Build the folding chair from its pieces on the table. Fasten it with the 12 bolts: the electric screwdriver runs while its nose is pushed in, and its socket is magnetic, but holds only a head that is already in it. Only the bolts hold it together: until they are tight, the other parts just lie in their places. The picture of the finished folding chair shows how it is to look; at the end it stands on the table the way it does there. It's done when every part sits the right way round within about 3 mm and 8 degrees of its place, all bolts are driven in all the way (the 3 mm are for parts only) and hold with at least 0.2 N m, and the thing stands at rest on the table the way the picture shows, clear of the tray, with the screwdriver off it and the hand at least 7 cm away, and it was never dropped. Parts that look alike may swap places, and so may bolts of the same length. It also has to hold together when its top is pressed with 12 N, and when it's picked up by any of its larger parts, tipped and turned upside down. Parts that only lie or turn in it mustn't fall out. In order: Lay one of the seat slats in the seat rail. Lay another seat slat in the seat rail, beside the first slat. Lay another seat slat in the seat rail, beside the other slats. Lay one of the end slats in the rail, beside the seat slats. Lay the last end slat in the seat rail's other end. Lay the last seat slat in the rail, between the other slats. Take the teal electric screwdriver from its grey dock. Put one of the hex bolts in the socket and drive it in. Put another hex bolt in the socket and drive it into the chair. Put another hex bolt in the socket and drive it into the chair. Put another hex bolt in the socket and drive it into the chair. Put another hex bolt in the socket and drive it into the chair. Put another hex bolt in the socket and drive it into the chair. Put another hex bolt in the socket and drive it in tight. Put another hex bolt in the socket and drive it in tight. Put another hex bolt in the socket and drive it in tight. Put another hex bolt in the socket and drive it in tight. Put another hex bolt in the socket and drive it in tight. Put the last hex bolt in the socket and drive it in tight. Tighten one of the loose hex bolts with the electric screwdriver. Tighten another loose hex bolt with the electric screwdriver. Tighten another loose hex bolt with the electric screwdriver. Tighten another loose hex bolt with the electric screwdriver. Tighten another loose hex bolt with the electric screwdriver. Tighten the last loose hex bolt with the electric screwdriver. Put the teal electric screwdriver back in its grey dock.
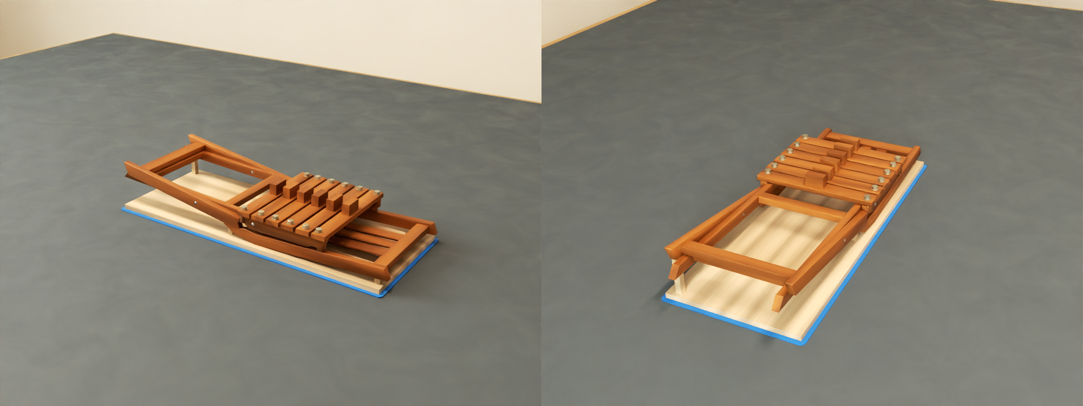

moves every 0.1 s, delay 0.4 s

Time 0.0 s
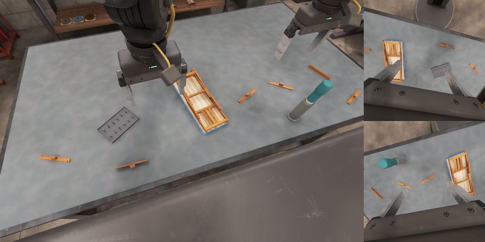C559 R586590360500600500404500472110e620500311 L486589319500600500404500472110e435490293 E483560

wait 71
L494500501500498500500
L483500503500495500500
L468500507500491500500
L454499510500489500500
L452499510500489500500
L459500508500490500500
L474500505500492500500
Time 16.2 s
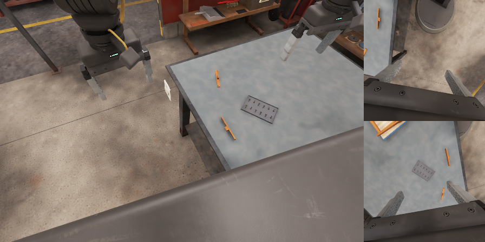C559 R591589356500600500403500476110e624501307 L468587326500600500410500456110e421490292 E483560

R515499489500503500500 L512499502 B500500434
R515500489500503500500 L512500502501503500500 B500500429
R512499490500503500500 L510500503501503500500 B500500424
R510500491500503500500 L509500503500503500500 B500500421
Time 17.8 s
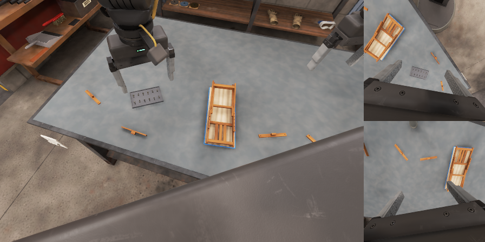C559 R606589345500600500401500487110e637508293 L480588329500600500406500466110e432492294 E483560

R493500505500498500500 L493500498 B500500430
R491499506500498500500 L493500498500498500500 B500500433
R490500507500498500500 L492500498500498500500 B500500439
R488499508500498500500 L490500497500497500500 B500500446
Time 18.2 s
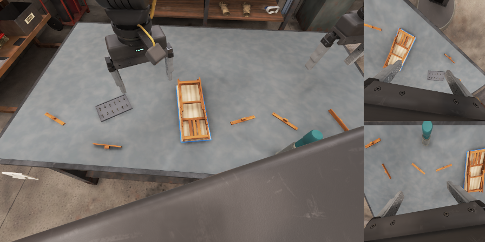C559 R604589347500600500401500486110e635507295 L479588329500600499406500465110e431492294 E483560

R486500509500497500500 L488500497500497500500 B500500452
R485499510500497500500 L488500497500497500500 B500500458
R485500510500497500500 L488500497501497500500 B500500465
R485499511500496500500 L488500496500497500500 B500500472
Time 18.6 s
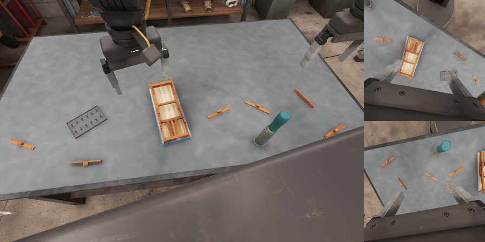C559 R600589350500600500401500483110e632505298 L476588328500600499407500462110e428491293 E483560

R484500511500496500500 L487500495500497500500 B500500479
R483499511501496500500 L486499495500496499500 B500500487
R482500511500496500500 L485500495500496500500
R482499510500496500500 L486500495500496500500
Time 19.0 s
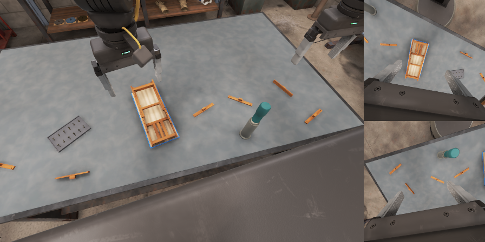C559 R595589354500600500402500479110e627502303 L471588327500600500409500459110e424491292 E483560

R485500508 L489500496500497500500
R490500506501498500500 L493500497
R496500503
R499500501
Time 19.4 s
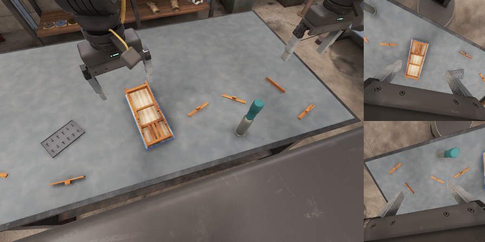C559 R589589358500600500404500473110e622500309 L466588325500600500411500454110e419491291 E483560

hold
hold
L499500500
hold
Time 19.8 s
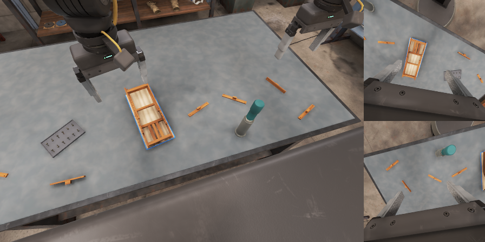C559 R586589360500600501404500472110e620499310 L464588324500600500412500453110e417490290 E483560

hold
hold
hold
hold
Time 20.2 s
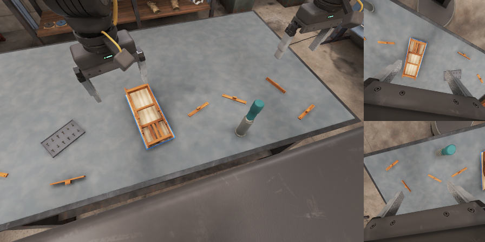C559 R586589360500600501404500472110e620499310 L464588324500600500412500453110e417490290 E483560

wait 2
E501500
E514499
E538497
E562494
E569494
E553495
hold
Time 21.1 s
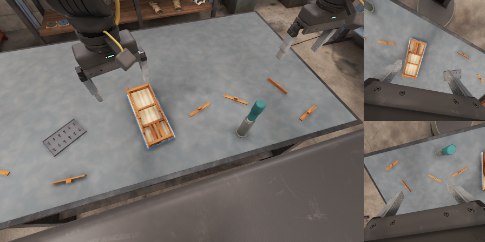C559 R592589355500600501403500476110e623499304 L469588326500600500410500457110e419490294 E485559

hold
hold
hold
hold
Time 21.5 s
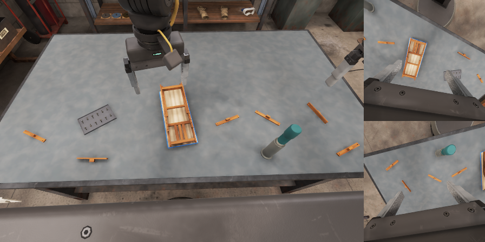C558 R618589330500600501400500500110e636500273 L491588331500600500402500480110e436491311 E499558

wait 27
R502499500
R505499499501500500500
R510498498
R514498496502500500500
R518497495503500501500e507501485
R522498494503499501500
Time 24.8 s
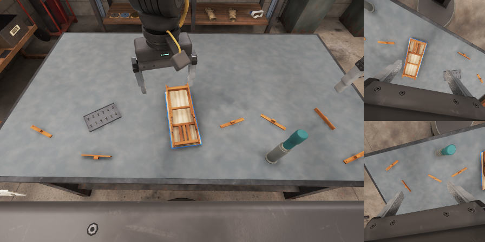C558 R619589328500600501400500501110e636500271 L492588331500600500402500481110e437491312 E500558

R526498493504499501500
R529499491504499501500e512508477
R531501489504499501500
R532503487504498502500e512510473
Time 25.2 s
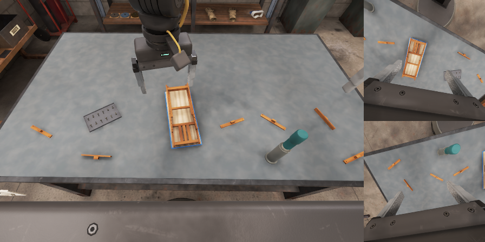C558 R624589327500600503400500501110e639501267 L492588331500600500402500481110e437491312 E500558

R533507486505497502500
R533510484505496502500
R531514483505495503500e515522472
R529519483505494503500
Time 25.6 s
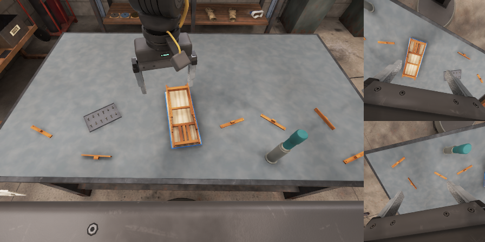C558 R636588323498600509400498499110e645505255 L492588331500600500402500481110e437491312 E500558

R526523484505493503500
R521528486505492504500e515533480
R517532488504490504500e514537483
R512537491504488504500e513540488
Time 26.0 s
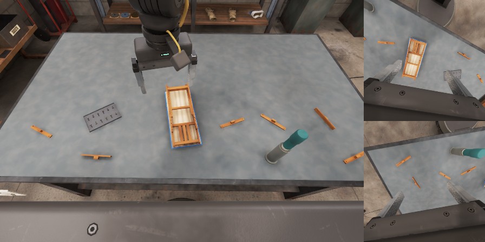C558 R648592317493599515400494494110e649511246 L492588331500600500402500481110e436491312 E500558

R507540494505486503500e511541492
R501541498505484503500e510541496
R495542502505482503500e508541503
R491542507505481502500e506540509
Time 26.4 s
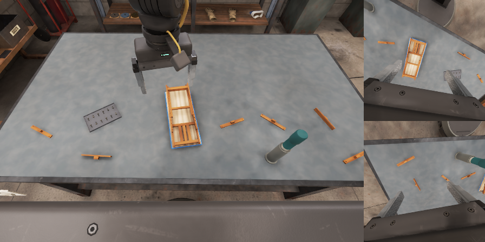C558 R657604311485597521403489480110e656527236 L492588331500600500402500481110e436491312 E500558

R487540512505479501500e505538514
R483537516506477501500
R481534519506476500500
R480531520506475498500e499526528
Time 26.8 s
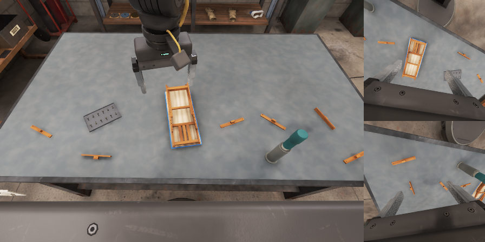C558 R657618310477595523409487462110e659539236 L492588331500600500402500481110e436491312 E500558

R480526522505475497500e497522531
R480522523505475496500e496514533 Le501499501
R482518524504475495500
R483514523504473493500e493504537
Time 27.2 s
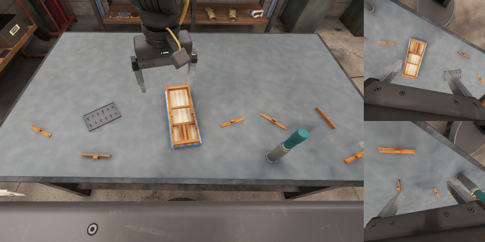C558 R651634317468592521427491432110e660554246 L492587331500600500402500481110e436490312 E500558

R486506524504471492500e491495540 Le499499499
R491506520502474491500e491492537
R497502516501478491500e491491531
R501497514500480491500e491487529 Le500499499
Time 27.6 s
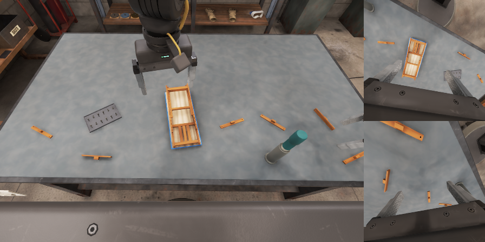C558 R644643325466593516451497413110e658560258 L492588331500600500402500481110e436490312 E500558

R505495512500481491500e491485526
R508492512500483490500e491485523
R510488511500484490500e491482520
R512488510500486490500 Le500499501
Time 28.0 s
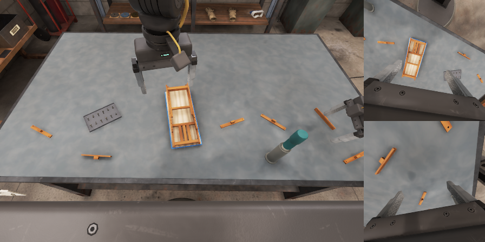C558 R641646333473596508484504401110e655558271 L492589331500600500402500481110e437491313 E500558

R514488509500487491500e492482515
R514487507500489492500
R513485507500491492500e493479511
R512488504499493493500
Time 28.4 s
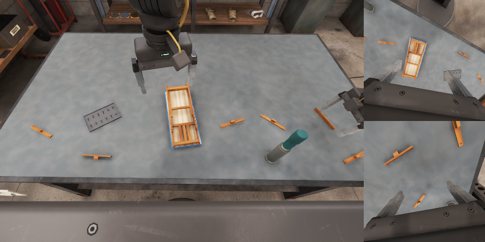C558 R645643337484599503508504400110e652552279 L492589331500600500402500481110e437491313 E500558

R510488505499494494500
R509491503500496496500e496491504
R506494502500497497500
R503496501
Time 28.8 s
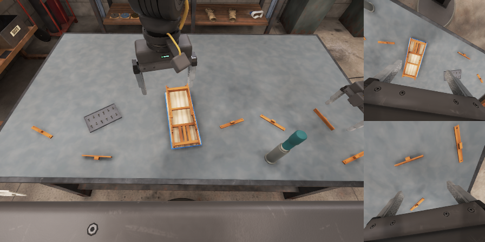C558 R650638340495600501522502403110e649545283 L492589331500600500402500481110e437491313 E500558

hold
hold
hold
hold
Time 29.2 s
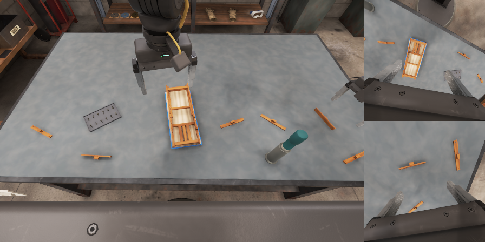C558 R653633341500600500528500404110e648541284 L492588331500600500402500481110e437491312 E500558

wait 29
R503502500500495500500
R506507500500489500460e500507501
R509512501500481500460e501513502
R510516502500474500460
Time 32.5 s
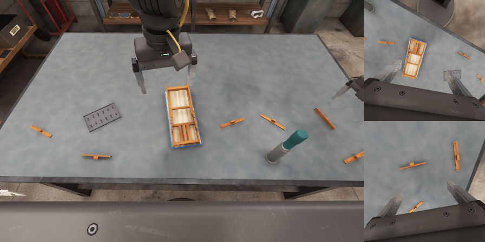C558 R653633341500600500528500404110e648541285 L492588331500600500402500481110e437491312 E500558

R510516502500470500460e499513505
R510517502500469499460
R510515503501469500460e499514504
R510515503501469500500 Le499501499
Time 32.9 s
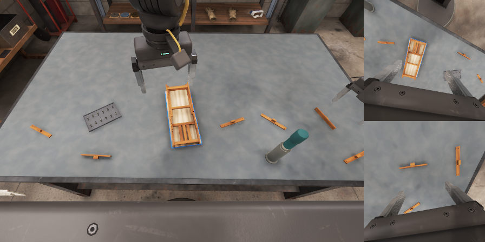C558 R656636342500600500545500410087e648545286 L492588331500600500402500481110e437490312 E500558

R510516502500469500500
R509517502500469499500
R508516503500469500500
R508517501500469500500e497513504
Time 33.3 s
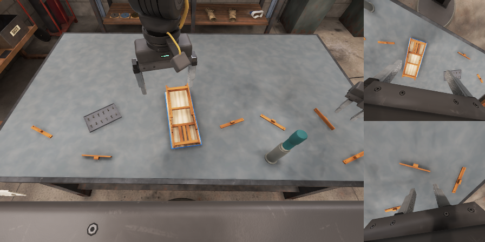C558 R659643342500600500574500433037e647550287 L492589331500600500402500481110e437491313 E500558

R507518501501468500500 Le500500500
R507518500501469500500e497513503
R506517501500470500500
R505521500500473500500e495518505
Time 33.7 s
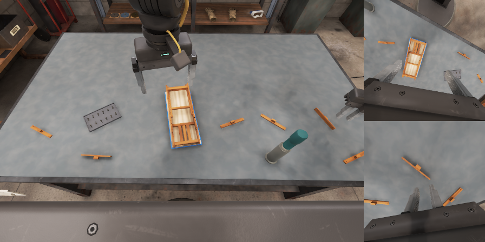C558 R663649343500600500596500473026e645554291 L492588331500600500402500481110e436491312 E500558

R503518502500480500500
R502515501500490500500
R500509501501496499500
R500505499
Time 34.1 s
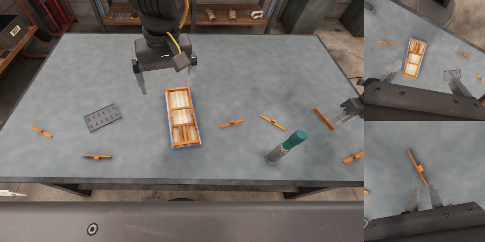C558 R666658344500600500599500515026e643560294 L492589331500600500402500481110e437492313 E500558

R500502499
hold
hold
hold
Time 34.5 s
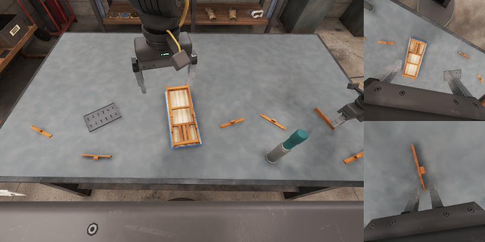C558 R667662344501600500596499529026e643562294 L492588331500600500402500481110e437491312 E500558

hold
hold
hold
hold
hold
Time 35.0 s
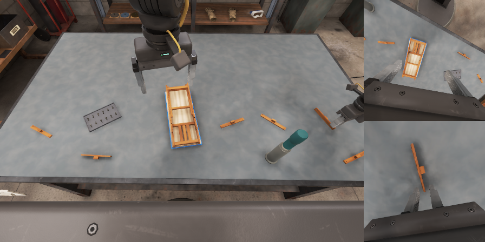C558 R667662344501600501596499528026e643562294 L492588331500600500402500481110e437491312 E500558

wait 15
R500500500
R499505501499500501500
R497511501
R497512501
R499510500
R500506500
R499504500500500500474
hold
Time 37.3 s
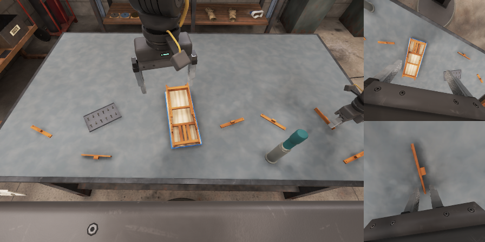C558 R666665344500600500596500528026e641564296 L492588331500600500402500481110e437491312 E500558

hold
hold
hold
hold
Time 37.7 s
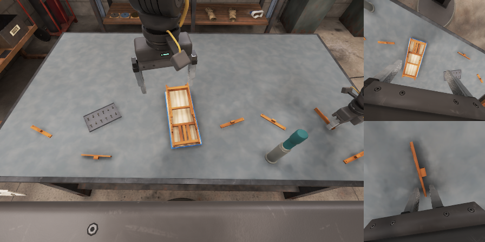C558 R666667344500600500596500528025e640566297 L492588331500600500402500481110e437491312 E500558

R500499500
R500494500
R500486500
R497474499501499500500
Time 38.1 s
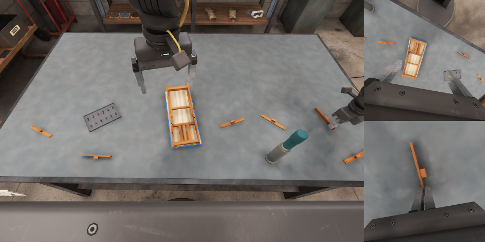C558 R666667344500600500596500528004e640566297 L492588331500600500402500481110e437491312 E500558

R491465499501497500500
R476461500503492501500
R461462501504486501500
R450468500505481501500
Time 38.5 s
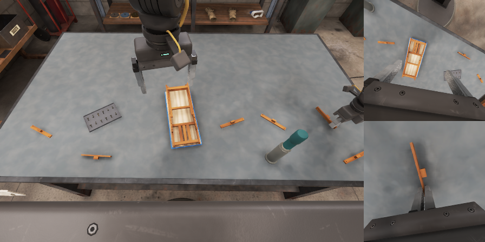C558 R666664344500600500596500528004e641565296 L492588331500600500402500481110e436491312 E500558

R446474498506478501500
R444478498507477501500
R442479499508476501500
R443483501508477500500
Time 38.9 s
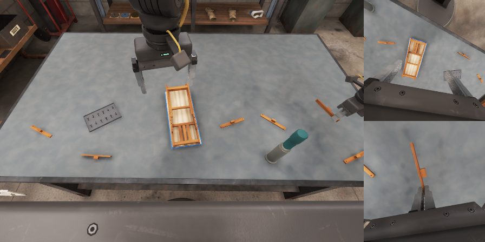C558 R655650345500600504591499541004e647555288 L492588331500600500402500481110e436491312 E500558

R442487502508477499500e499493502
R442488501508477498500
R441486501508476498500
R442484500508477497500
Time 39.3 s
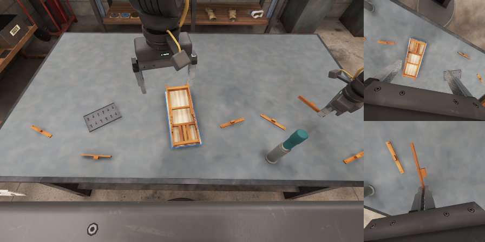C558 R631640345496599515572492569004e651550280 L492588331500600500402500481110e436491312 E500558

R442483501509477497500
R442484501509477496500e485490523
R442487502509477496500
R444488502509478495500
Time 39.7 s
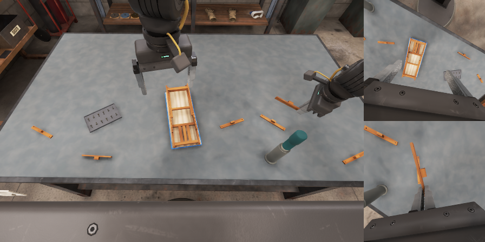C558 R609636346494597524547481586004e649548284 L492589331500600500402500481110e437491313 E500558

R444487502509478494500
R443486502510478494500e467486537
R441486501510479493500 L500501500500500499500
R441486500510479493500 L499504504497497493500
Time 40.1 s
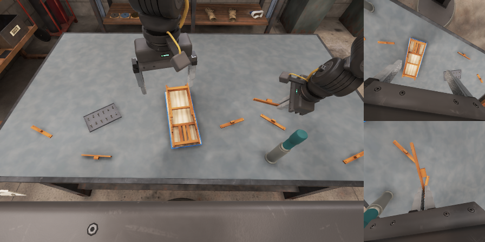C558 R586630347491594534517468593004e642544294 L492588331500600500402500481110e437491312 E500558

R441486500510479492500 L497510510492494485460
R442487501510479491500 L495515516488490478460
R441488501510479491500e435482535 L495520517485489475460
R441487501511480490500 L496522517484488474460
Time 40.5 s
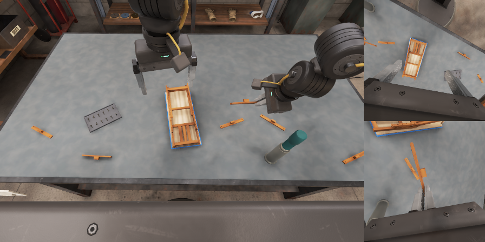C558 R564625348489590543487456589004e627540310 L492590331503600499402503480110e434492314 E500558

R442485499511480490500 L499523517482489473460
R442484500511480489500e423475517 L500523516481489473470
R443484503511481489500e422470508 L501524515480490474500
R449486504511482489500 L504523512480491475500
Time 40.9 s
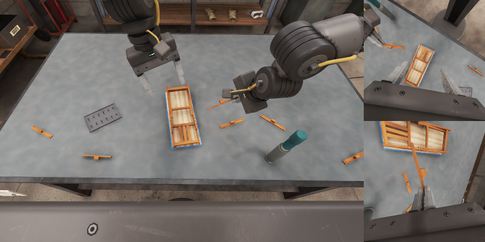C558 R544621348487586550461449577004e611535321 L491595336530594485409523467073e418504320 E500558

R457489503510484490500 L509522508480492476500
R468493501508487492500 L514520502484494482500
R478495500505492495500e466488495 L518516497491496489500
R487496499503496497500 L517510494496499495500
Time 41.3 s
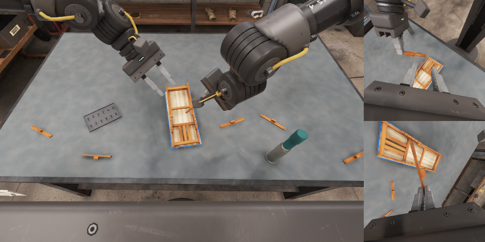C558 R520614349485579560433447552004e575523329 L492605343565568468429542444036e397535326 E500558

R494498498e484487493 L513507494
L507504496500500500500
R500500500500499500500 L504503498
hold
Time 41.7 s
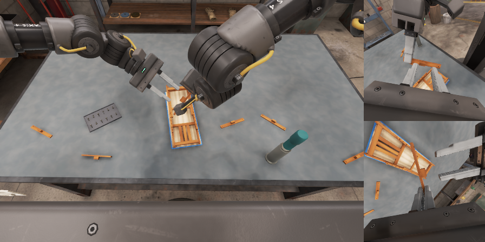C558 R509612350483575564423450539004e561519328 L497612343578550462440543433036e395552327 E500558

hold
hold
hold
hold
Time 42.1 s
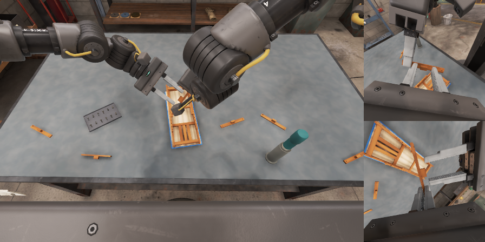C558 R509611349483575564422450538004e559517327 L499612342578550462440543433036e396553328 E500558

hold
hold
hold
hold
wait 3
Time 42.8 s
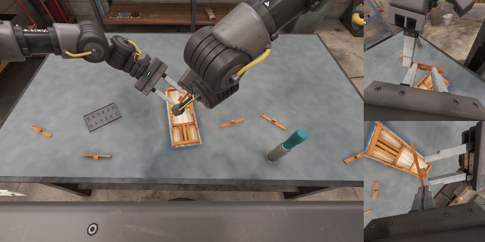C558 R509611349483575564422450538004e560517327 L499612342578550462440543433036e396553328 E500558

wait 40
L501501500
L502503501499500499500
L504504501
L505504499
L505503498
L504502498
L502501499
hold
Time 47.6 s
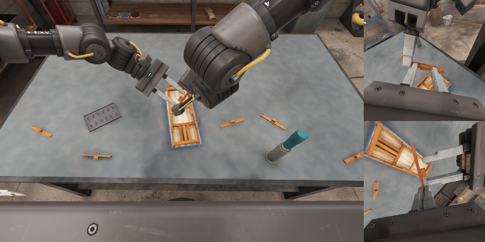C558 R509611349483575564422450538004e560517327 L500614342578549462440543433036e397554329 E500558

hold
L500500500500500500476
hold
hold
